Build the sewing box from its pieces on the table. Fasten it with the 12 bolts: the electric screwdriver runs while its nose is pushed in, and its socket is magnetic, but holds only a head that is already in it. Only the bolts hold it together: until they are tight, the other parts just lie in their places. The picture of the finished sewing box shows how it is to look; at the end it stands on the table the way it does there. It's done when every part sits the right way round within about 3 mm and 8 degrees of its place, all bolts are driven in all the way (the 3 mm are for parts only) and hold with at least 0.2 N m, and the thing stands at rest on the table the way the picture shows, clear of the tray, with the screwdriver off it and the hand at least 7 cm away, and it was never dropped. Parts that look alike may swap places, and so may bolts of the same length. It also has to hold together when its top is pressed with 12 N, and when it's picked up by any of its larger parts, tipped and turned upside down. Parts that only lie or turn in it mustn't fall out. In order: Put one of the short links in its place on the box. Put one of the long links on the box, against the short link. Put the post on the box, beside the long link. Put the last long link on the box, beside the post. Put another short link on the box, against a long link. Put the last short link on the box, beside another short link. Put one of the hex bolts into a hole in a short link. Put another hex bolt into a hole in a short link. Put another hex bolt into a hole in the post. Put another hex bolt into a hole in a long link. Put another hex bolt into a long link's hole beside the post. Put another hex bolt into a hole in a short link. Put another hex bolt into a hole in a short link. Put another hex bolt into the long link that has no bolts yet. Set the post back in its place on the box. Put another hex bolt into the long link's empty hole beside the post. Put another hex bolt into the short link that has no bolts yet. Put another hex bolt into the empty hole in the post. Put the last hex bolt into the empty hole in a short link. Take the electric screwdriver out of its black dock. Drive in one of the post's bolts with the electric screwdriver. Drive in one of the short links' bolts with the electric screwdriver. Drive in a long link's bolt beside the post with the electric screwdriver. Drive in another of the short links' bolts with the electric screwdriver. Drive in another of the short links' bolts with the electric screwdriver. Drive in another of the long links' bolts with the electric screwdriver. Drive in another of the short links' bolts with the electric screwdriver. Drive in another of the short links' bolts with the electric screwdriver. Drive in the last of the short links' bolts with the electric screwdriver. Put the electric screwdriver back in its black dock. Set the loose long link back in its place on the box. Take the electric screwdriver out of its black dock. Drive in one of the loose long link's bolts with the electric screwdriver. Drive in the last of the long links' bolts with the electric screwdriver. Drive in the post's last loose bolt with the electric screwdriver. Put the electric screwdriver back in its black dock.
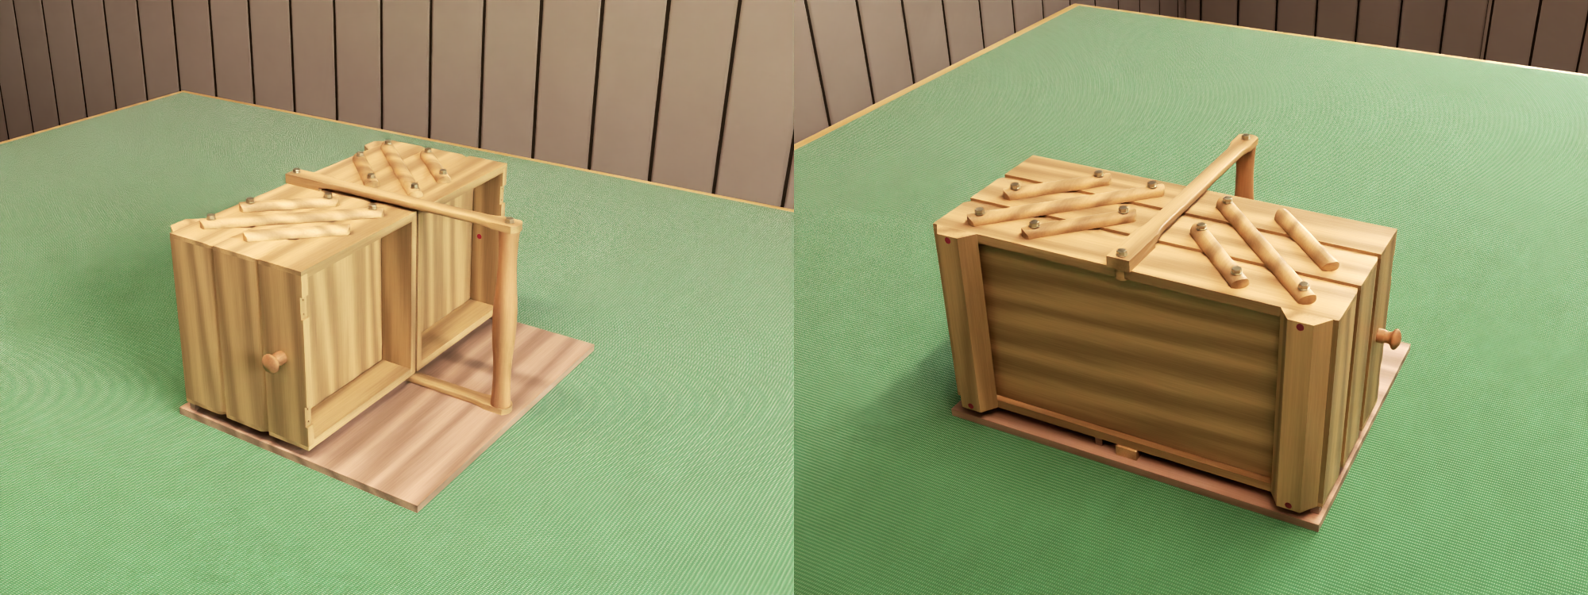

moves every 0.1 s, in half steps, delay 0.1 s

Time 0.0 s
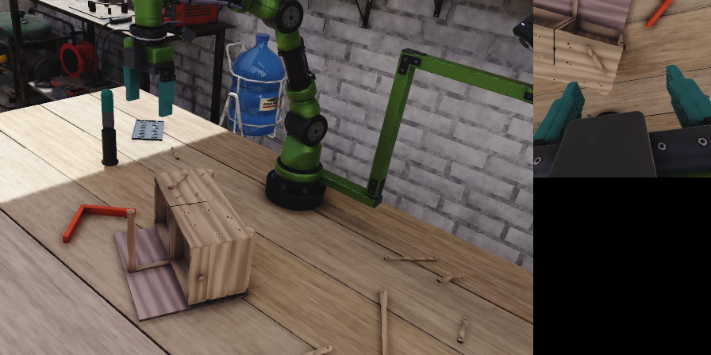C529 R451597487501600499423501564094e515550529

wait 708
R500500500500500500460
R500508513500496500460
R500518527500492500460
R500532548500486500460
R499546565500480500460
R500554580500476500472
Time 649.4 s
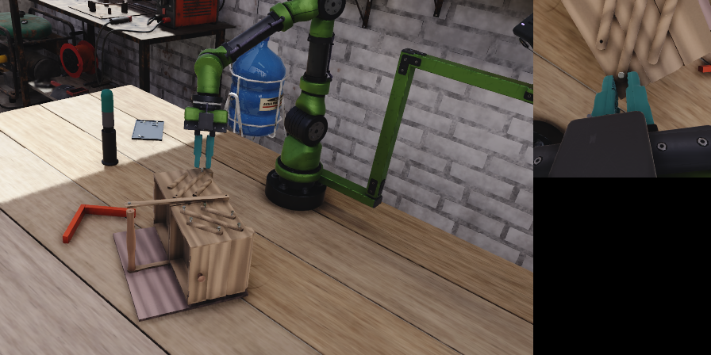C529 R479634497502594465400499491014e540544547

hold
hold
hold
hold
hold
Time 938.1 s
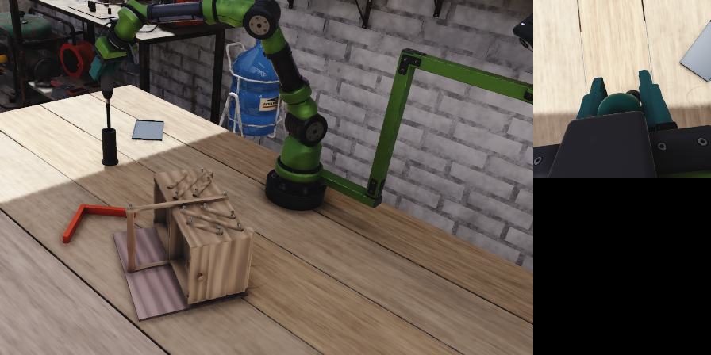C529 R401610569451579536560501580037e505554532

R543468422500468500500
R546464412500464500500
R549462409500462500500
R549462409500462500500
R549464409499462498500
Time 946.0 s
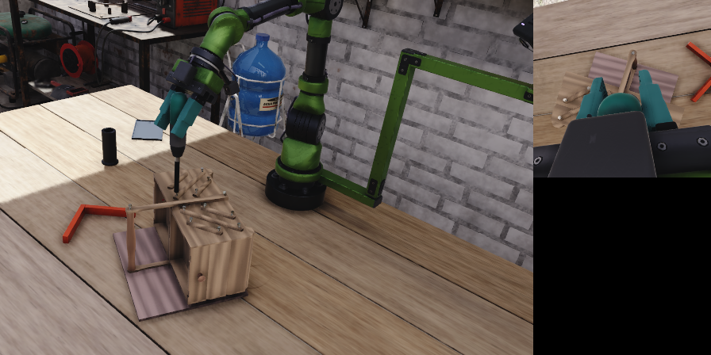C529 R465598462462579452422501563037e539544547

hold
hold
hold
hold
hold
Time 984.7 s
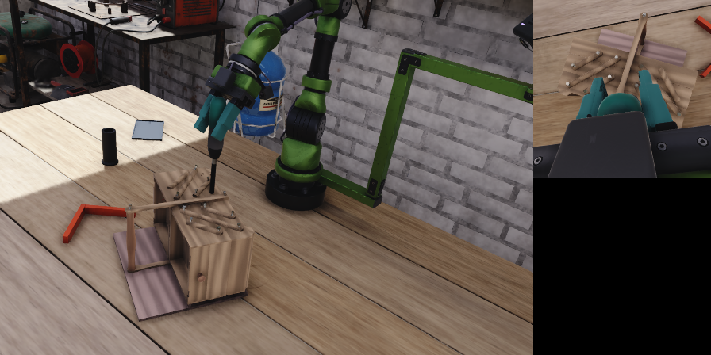C529 R483601470462579451422501563037e547546562

hold
hold
hold
hold
hold
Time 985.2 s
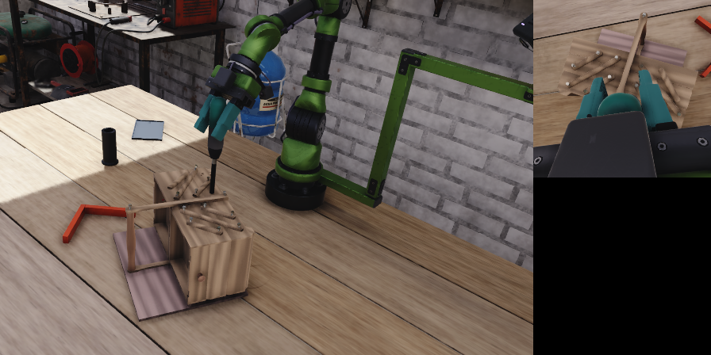C529 R483601470462579451422501563037e547546562

hold
hold
hold
hold
hold
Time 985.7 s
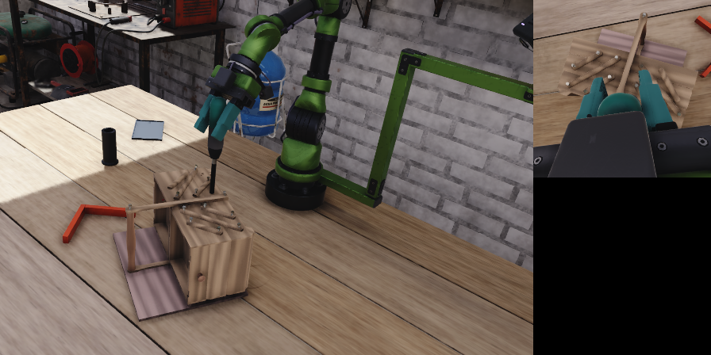C529 R483601470462579451422501563037e547546562

hold
hold
hold
hold
hold
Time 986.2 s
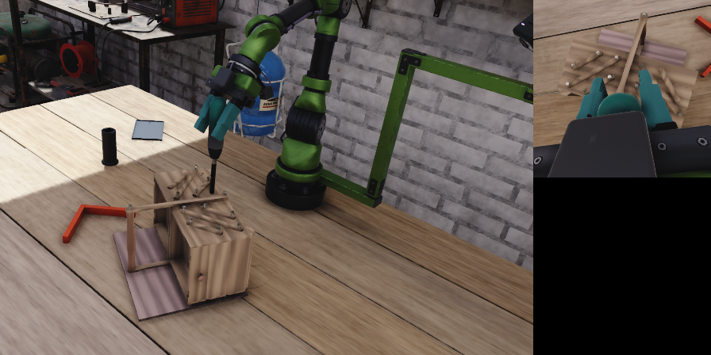C529 R483601470462579451422501563037e547546562

hold
hold
hold
hold
hold
hold
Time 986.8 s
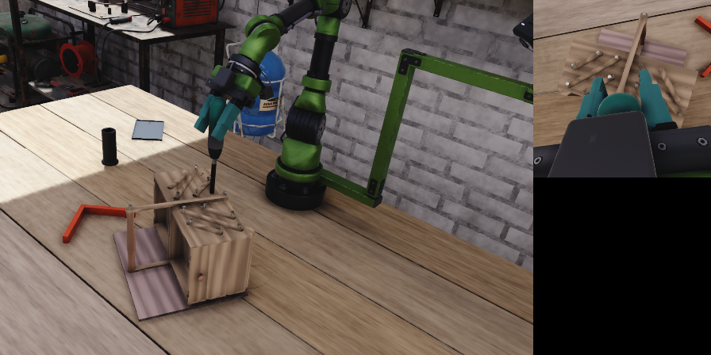C529 R483601470462579451422501563037e547546562

hold
hold
hold
hold
hold
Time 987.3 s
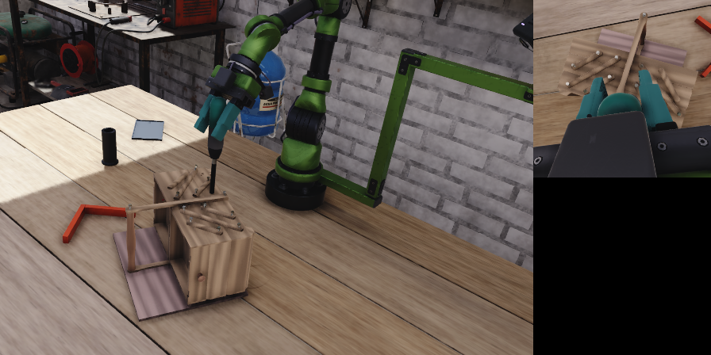C529 R483601470462579451422501563037e547546562

R500496500
R502490499
R501486497
R500484500
R503476501e494502508
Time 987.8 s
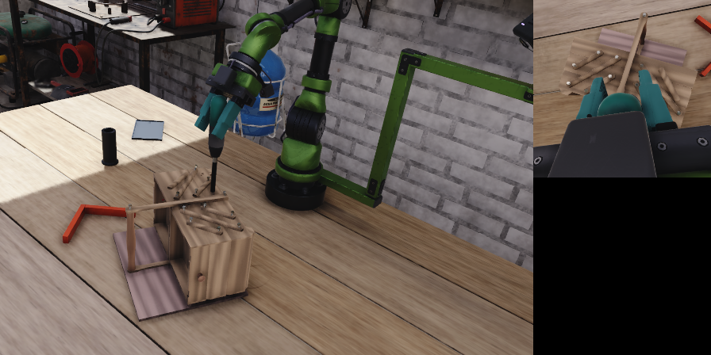C529 R483600470462579452422501563037e547546562

R510470497
R525474486
R535484477
R528496481
R515506489
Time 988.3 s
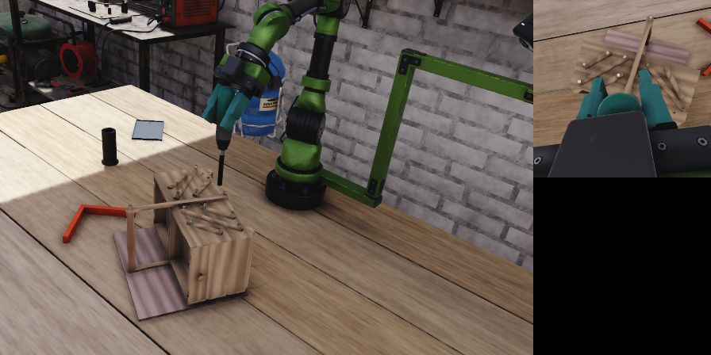C529 R487594467462579452422501563037e547546563

R507506496
hold
hold
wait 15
R500500500
R500502500
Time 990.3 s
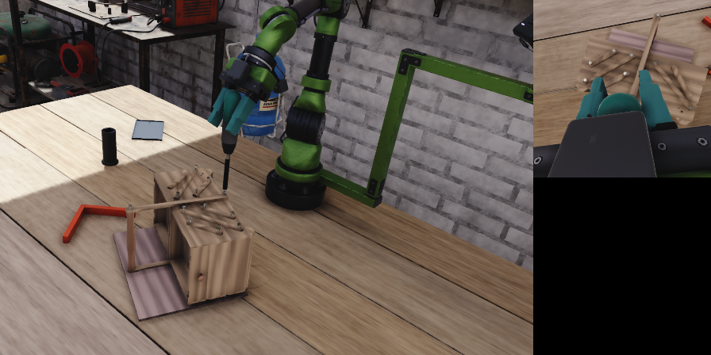C529 R490595466462579452422501563037e547546563

R500504500
R500504500
R500504500
hold
R500502500
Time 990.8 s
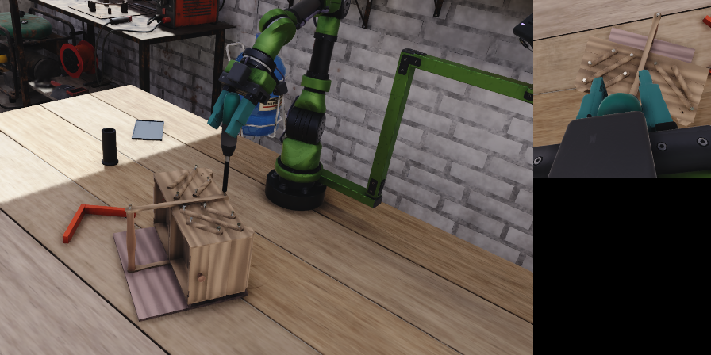C529 R489597466462579452422501563037e547546562

hold
R502500499
R504500499
R504500499
R503500497
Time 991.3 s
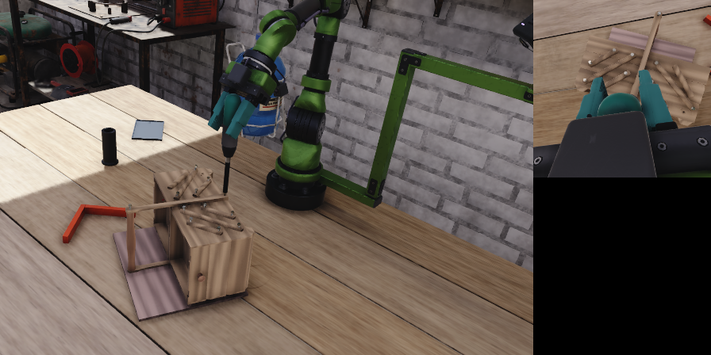C529 R490597466462579452422501563037e547546562

hold
hold
hold
R498500501
hold
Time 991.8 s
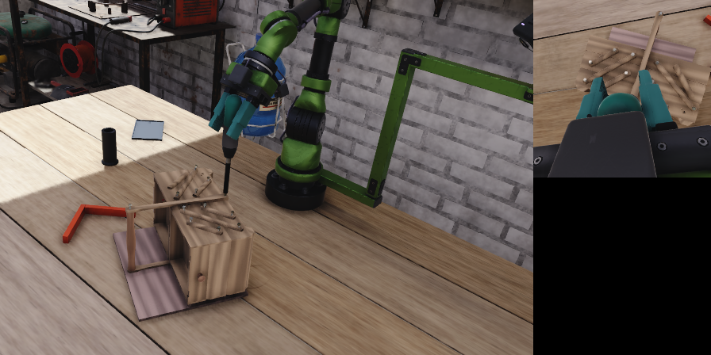C529 R490597465462579452422501563037e547546562

hold
hold
hold
hold
hold
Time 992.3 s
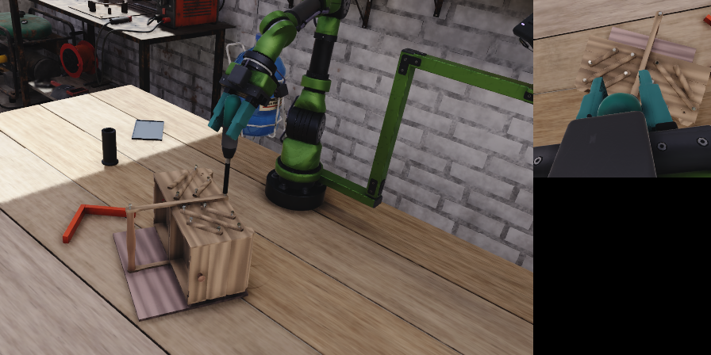C529 R490597465462579452422501563037e547546562

hold
hold
hold
hold
hold
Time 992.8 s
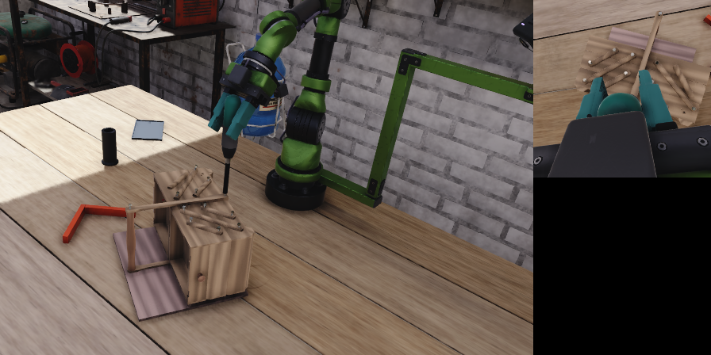C529 R490597465462579452422501563037e547546562

hold
hold
hold
R502502499
hold
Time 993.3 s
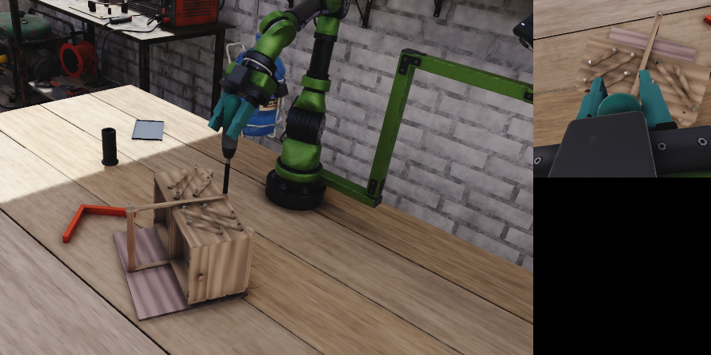C529 R490597465462579452422501563037e547546562

R501504502
R501506502
hold
R502508499
hold
